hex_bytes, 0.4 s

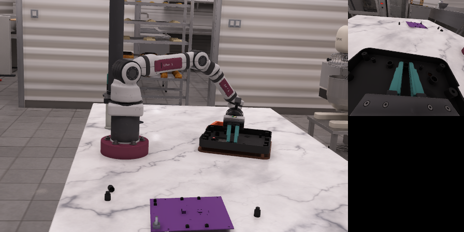R 237 460 1635, -14 42 -90, -99 -1 15, 15. Camera 498, 1 22 97, 100 -5 0

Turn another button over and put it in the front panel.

7EB7FF809800800800E1B
